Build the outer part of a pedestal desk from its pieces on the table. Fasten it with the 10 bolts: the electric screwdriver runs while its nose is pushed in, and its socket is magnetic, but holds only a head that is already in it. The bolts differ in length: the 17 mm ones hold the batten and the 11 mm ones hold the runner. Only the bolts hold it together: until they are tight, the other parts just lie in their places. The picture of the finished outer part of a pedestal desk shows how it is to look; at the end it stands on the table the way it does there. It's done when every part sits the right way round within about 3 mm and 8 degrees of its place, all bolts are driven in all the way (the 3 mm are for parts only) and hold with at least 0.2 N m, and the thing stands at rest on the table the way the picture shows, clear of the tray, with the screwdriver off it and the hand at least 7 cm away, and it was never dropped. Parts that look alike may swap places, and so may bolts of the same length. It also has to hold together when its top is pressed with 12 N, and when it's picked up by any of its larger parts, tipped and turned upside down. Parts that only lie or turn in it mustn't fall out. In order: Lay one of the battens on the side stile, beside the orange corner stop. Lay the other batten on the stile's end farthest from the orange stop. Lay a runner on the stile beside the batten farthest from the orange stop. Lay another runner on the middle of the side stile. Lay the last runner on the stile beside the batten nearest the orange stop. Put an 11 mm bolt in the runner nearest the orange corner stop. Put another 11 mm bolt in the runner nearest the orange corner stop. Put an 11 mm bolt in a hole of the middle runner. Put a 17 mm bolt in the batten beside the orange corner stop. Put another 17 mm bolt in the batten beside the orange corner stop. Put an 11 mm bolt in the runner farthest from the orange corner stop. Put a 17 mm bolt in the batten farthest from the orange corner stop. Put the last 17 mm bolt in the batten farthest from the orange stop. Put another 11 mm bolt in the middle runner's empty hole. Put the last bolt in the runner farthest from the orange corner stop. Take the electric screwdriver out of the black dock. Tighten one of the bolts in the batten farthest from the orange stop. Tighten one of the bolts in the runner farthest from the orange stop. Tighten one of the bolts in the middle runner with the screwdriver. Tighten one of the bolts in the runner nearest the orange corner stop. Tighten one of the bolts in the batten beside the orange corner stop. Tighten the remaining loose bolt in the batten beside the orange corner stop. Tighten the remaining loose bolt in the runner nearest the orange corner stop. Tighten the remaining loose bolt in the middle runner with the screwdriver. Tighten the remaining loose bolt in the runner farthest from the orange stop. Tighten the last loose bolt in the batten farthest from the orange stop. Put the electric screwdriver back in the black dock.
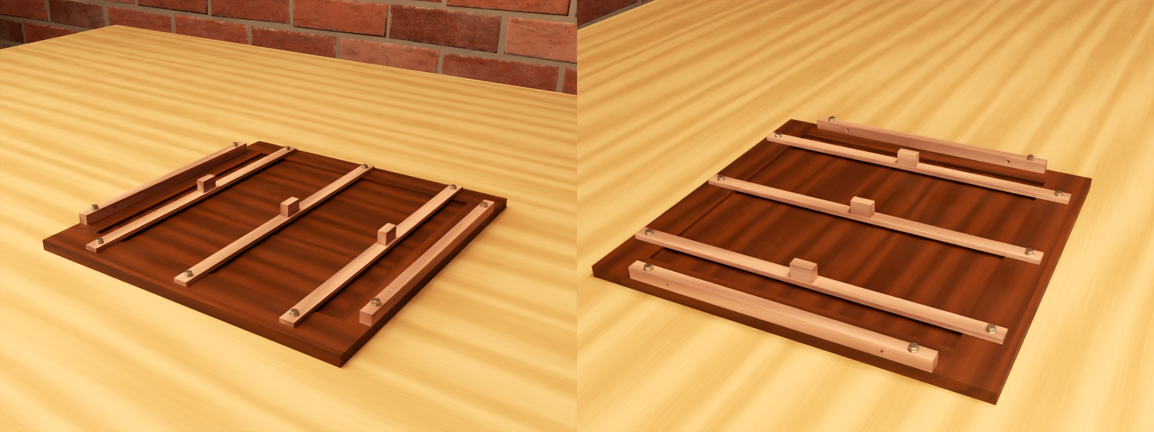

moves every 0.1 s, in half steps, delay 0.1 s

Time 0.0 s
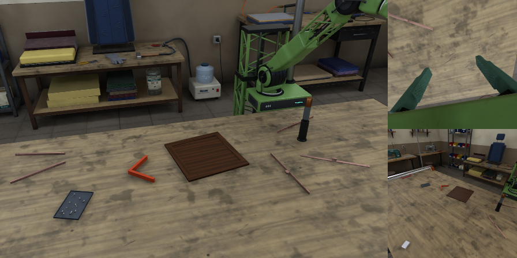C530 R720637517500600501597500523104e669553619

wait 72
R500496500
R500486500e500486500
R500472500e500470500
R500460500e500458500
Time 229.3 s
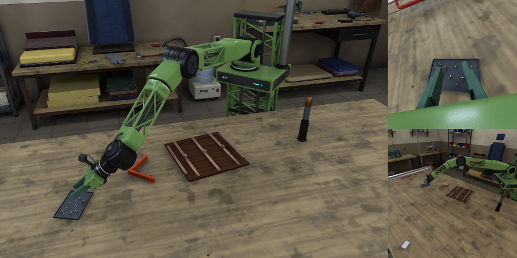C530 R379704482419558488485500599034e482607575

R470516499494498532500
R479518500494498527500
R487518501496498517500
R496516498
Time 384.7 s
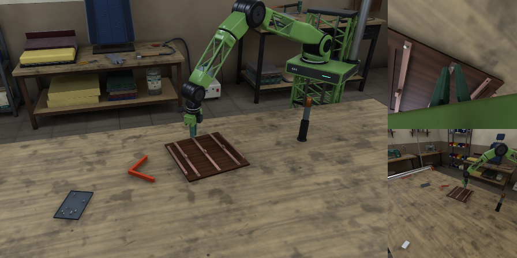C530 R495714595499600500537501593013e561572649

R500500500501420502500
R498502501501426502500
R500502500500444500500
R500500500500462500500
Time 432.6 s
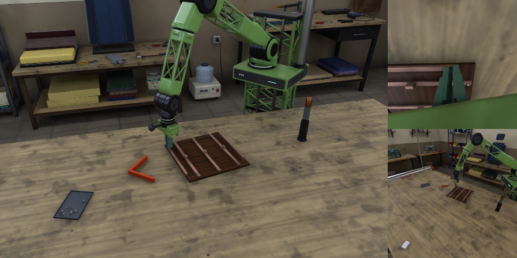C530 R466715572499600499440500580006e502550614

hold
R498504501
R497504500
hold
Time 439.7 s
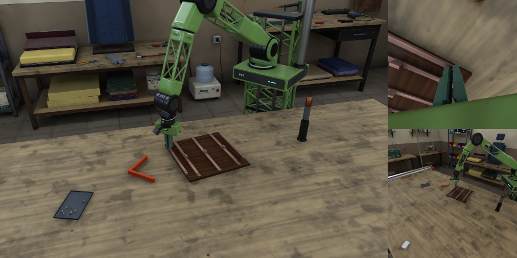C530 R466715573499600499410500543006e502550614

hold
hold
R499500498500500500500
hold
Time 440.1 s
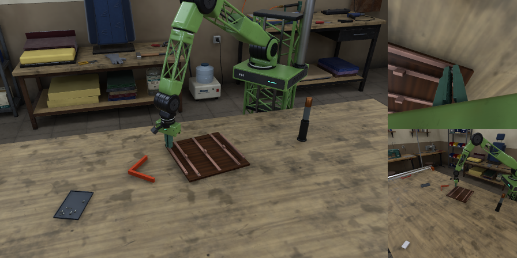C530 R466715573499600499415500553006e502550614

hold
hold
hold
hold
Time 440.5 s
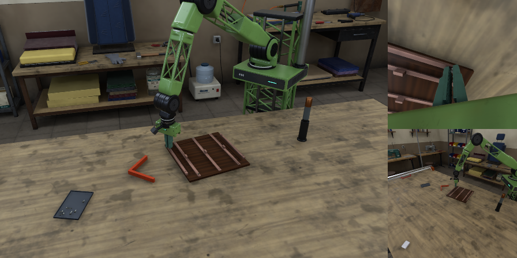C530 R466715572500600499415500553006e502550614

hold
hold
R498500501
R498502501
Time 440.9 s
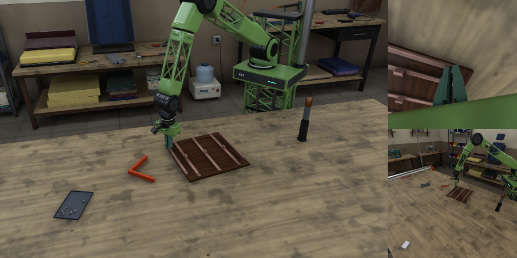C530 R466715572500600499415500553006e502550614

hold
R500502500
hold
hold
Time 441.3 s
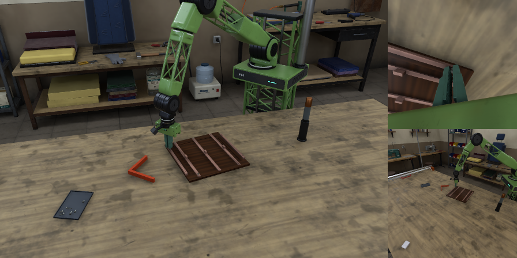C530 R466716573499600499415500553006e501550614

hold
hold
hold
hold
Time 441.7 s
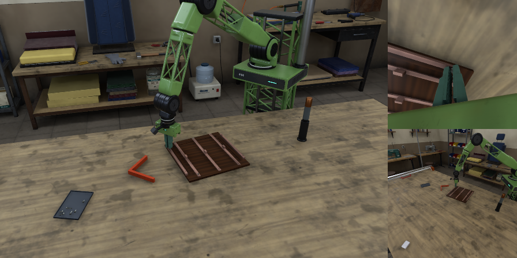C530 R466716573499600499415500553006e501550614

hold
hold
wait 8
R500500500500500500514
R500500500500500500506
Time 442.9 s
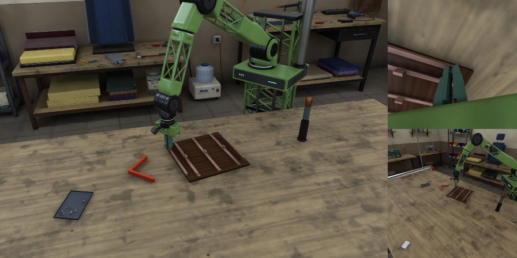C530 R466716573499600499415500553006e501550614

hold
hold
hold
R500496500
R501492502500500500508
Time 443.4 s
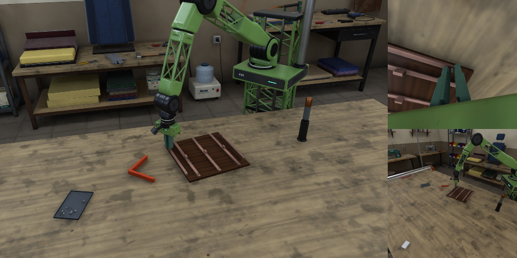C530 R466716573499600499415500553012e502550614

R503486503
R501478504500500500514
R501476504
R502482506
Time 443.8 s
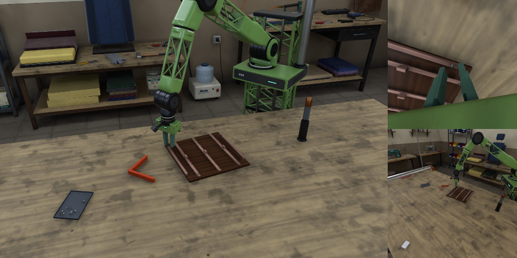C530 R466712573499600499415500553026e502548615

R503492503
R501496502
R500498500
hold
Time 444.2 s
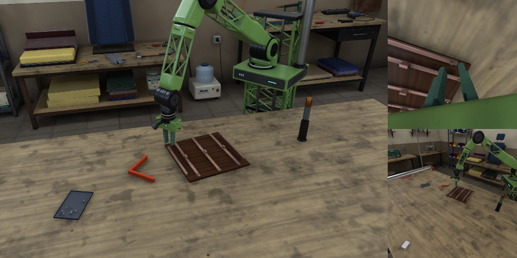C530 R467710574499600499415500553026e503545616

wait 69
R500496500
R500484500
R500472500
R500464500
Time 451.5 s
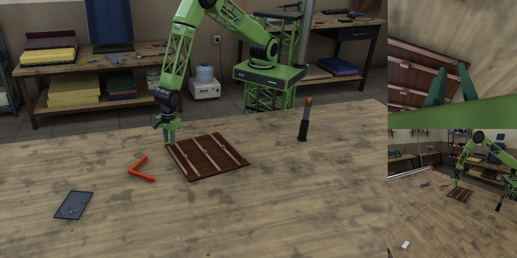C530 R467709574499600499415500553026e504544617

R500468500
R500482500
R500494500
hold
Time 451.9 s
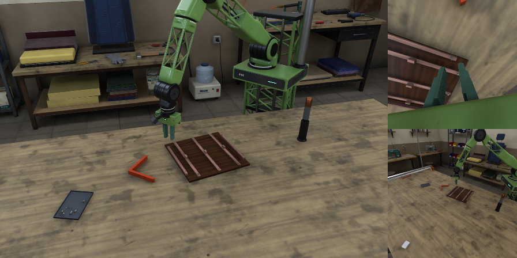C530 R467703574499600499415500553026e506540619

hold
hold
B501500501
B504498502
B508494504
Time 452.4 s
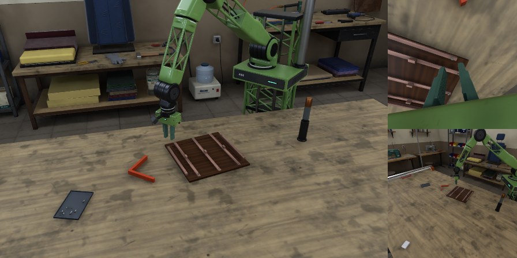C530 R467703573499600499415500553026e506540619

B511490506
B515488508
B518486510
B521483512
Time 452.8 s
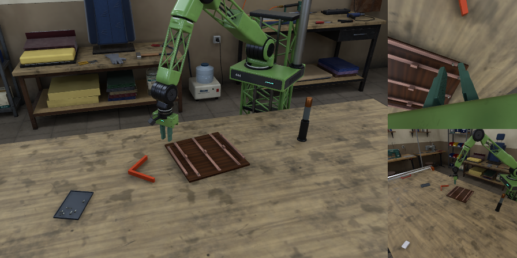C530 R463702569499600499414500551026e502540616

B525480513
B528477515
B530474517
B533471518
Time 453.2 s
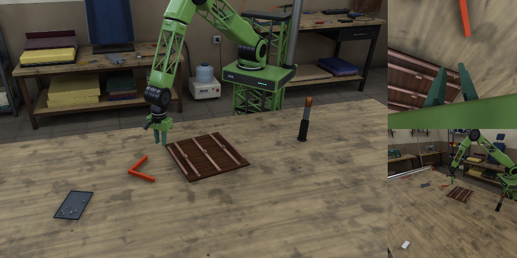C530 R457703560499600499412500548026e494540609

B535468520
B538465522
B540462523
B541458524
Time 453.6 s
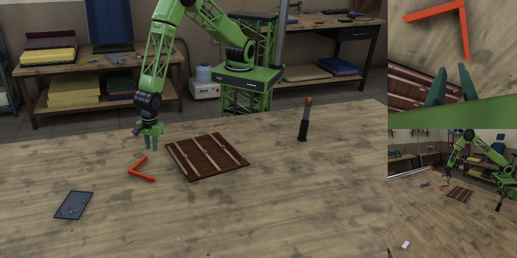C530 R448702547499600499409500542026e482540598

B543456525
B545454526
B545450528
B545447528
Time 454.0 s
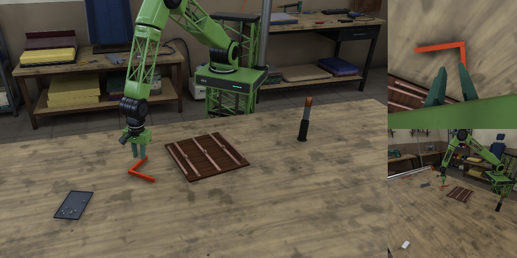C530 R436703532500600499406500535026e467540586

B545445529
B545443530
B545442530
B545440530
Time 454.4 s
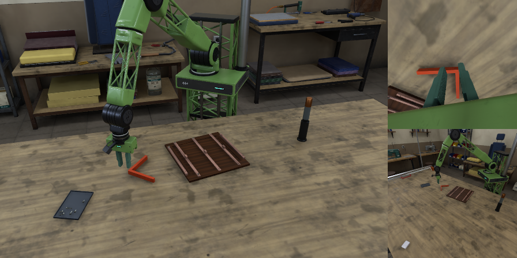C530 R423702517500600499404500527026e449540573

B543437531
B542435531
B541435531
B539435531
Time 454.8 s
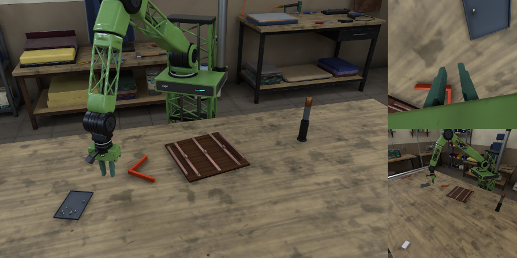C530 R409702502500600499402500518026e431540560

B537435531
B535434530
B533434529
B531436529
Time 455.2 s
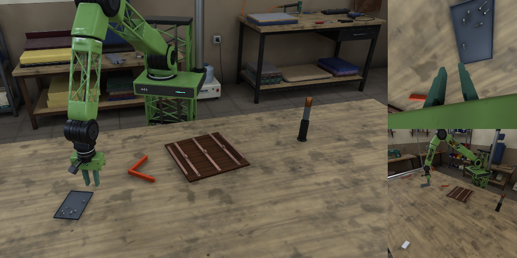C530 R397703488500600499400500509026e414540548

B529437528
B526438528
B524440527
B522442525
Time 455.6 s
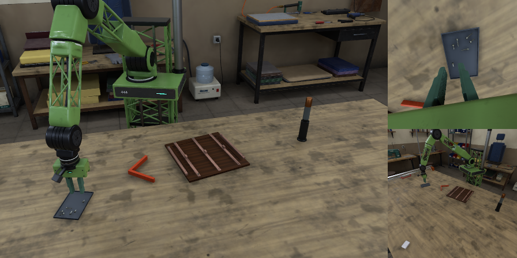C530 R387703478500600499400500501026e398540538

B520445524
B518447523
B515450522
B514454520
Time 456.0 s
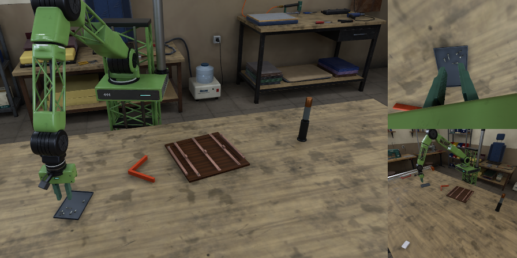C530 R378703470500600499400500493026e384540530

B512458519
R502502499 B510461517
B509464516
B508468514
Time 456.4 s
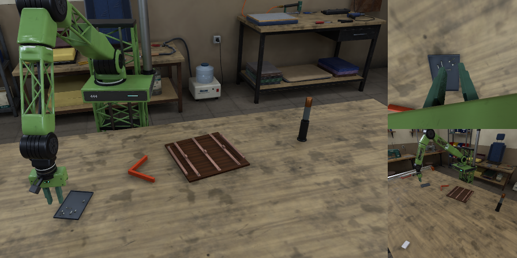C530 R372702465500600499401500488026e375540525

B506473512
B504477510
B504482508
B503486506
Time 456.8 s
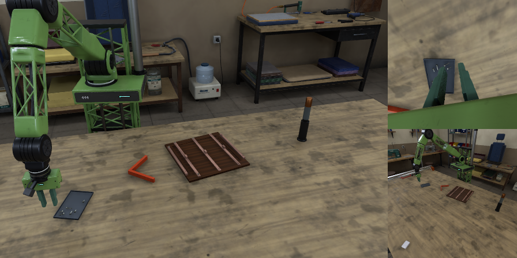C530 R368703462500600499401500485026e369540522

B502490504
B501494503
hold
hold
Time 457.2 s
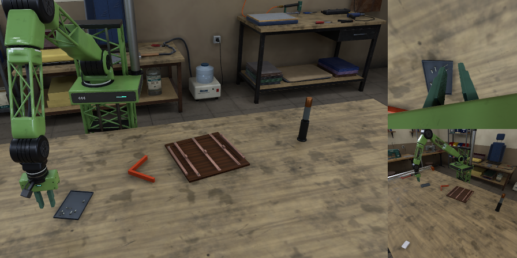C530 R367703461500600499401500483026e366540521

hold
hold
hold
hold
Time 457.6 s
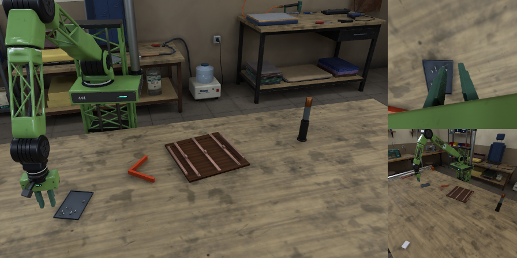C530 R367703461500600499401500483026e366540521

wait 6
R500498500500496497500
R503496500500492494500
R506494500502484490500
R511490501502476485500
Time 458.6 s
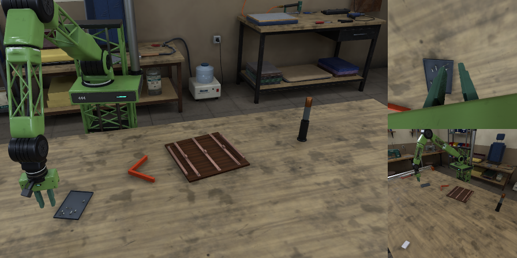C530 R368702461503600499402503479026e366540521

R514488501503470479500
R514488501501466477500
R514490501502462475500
R517488504503456470500
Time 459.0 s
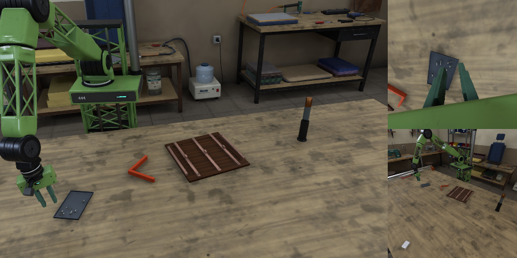C530 R371700462517598503411517458026e362539521

R518486505504452468500
R521488506502448463500
R519490507503446460500
R518490508503444460500
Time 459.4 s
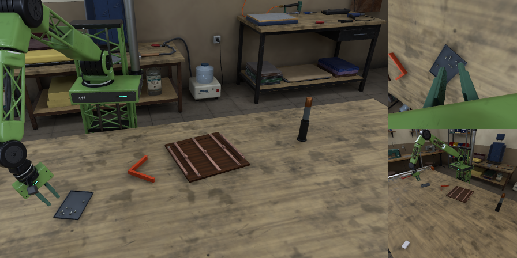C530 R375697463538591515438537430026e356543519

R518490508504442462500
R516494510504442462500
R515498511504442462500
R512498514504444462500
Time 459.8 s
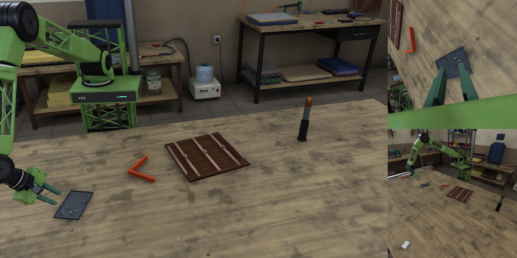C530 R378695464551578536484549414026e352553514

R511500512504444462500
R509504511505442461500
R508506512505442461500
R506508510504442462500
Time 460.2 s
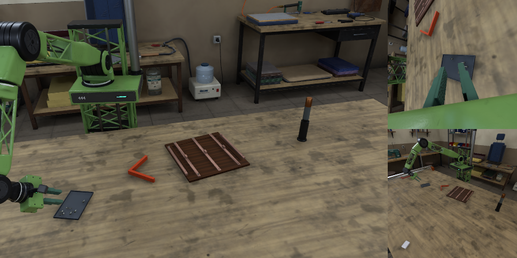C530 R380695467551562559534548419026e353566507

R505510509504442462500
R504514507505442463500
R502518509504442465500
R502518509502442463500
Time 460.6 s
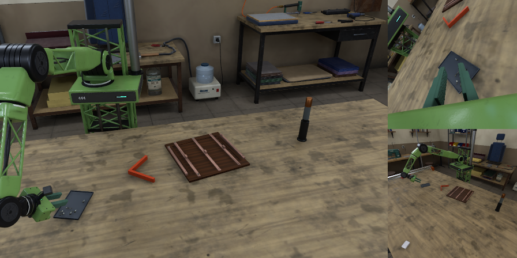C530 R381697468538548579576533444026e359582500

R501520507505442463500
R500526506505446466500
R500532503505450469500
R497532503503462476500
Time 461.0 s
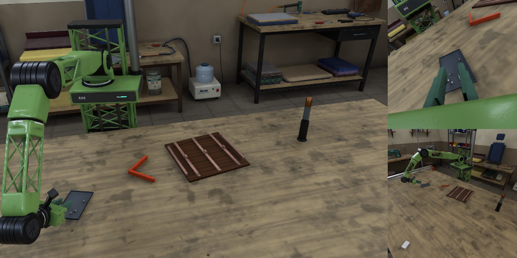C530 R381702470515540591597511480026e369595496

R500536500502474485500
R498528501501486492500
R501522502
hold
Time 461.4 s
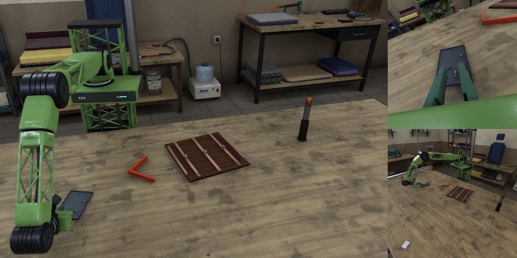C530 R381708470503538593600500496026e374604495

R500502500
hold
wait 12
R500500500500500500495
R500506503
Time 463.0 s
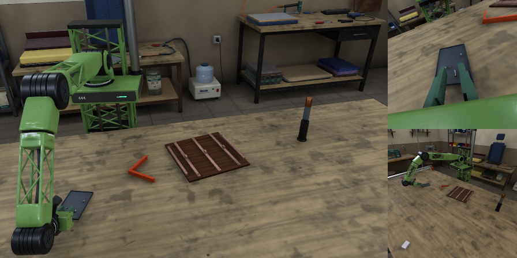C530 R381709470503538593600500496026e374605495

R501512507500500500491
R501520510498498501500
R502524511
R501522510
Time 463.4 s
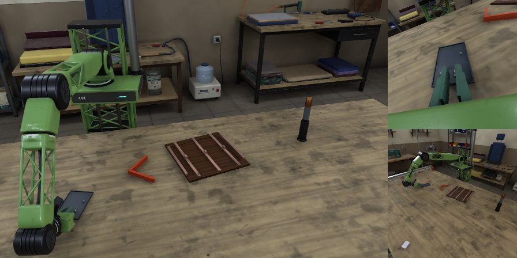C530 R381712471502538592600501497014e375605494

R500518506
R500512503
R500508500500500500503
hold
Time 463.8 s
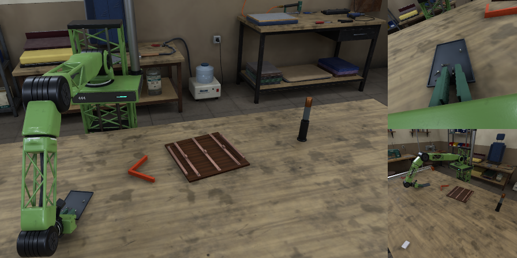C530 R381715473502538592600501497014e375607494

R500504500500500500495
R500504500498500501483
hold
R498502501
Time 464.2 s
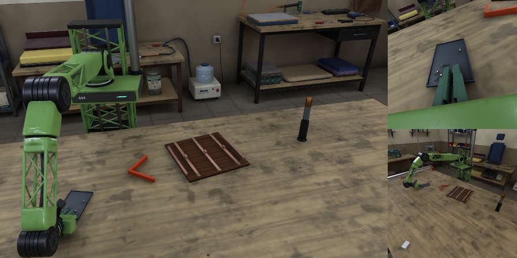C530 R381715472502538592600501497006e375607494

R498502501500500500500
hold
R500502500
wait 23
R500496500
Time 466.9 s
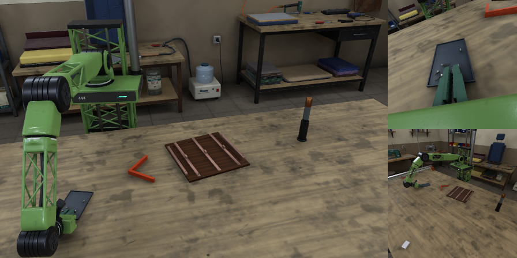C530 R381715473502538592600501497006e375607494

R500486500
R500468500
R500454500
R500442500
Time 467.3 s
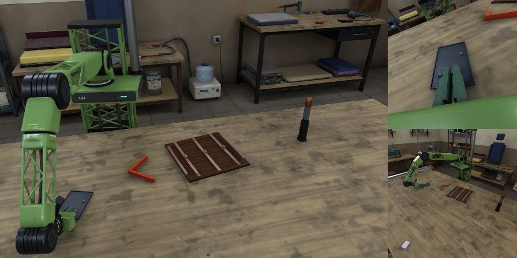C530 R381711473502539592600501497006e375604495

R500440500
R500450500
R500466500
R499484498
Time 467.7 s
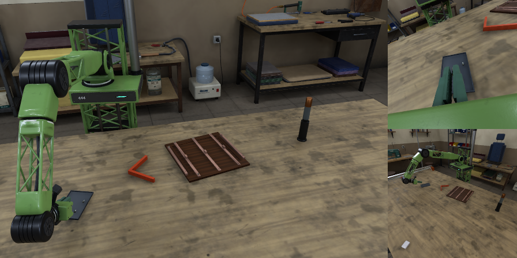C530 R381700473502539592600501497006e375595497

R499494498
hold
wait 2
B500501500
B499505499
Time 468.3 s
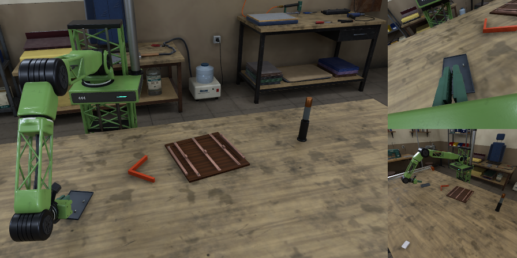C530 R381698472502539592600501497006e375593497

B498511498
B497517497
B496522496
B495527495
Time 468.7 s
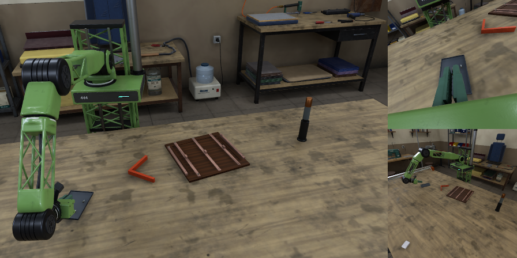C530 R384698473503539592600501497006e378593498

B494532494
B493537493
B492542492
B490547492
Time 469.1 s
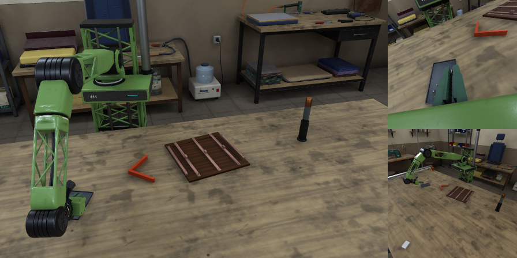C530 R393698476504539592600501495006e388593501

B489551491
B489555490
R502500499 B487558489
B485561489
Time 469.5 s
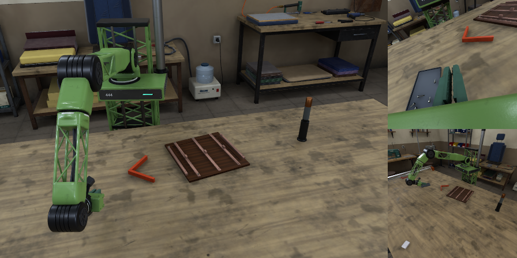C530 R409698481507539592600501492006e404593506

B485564488
B484567488
B482569487
B481570487
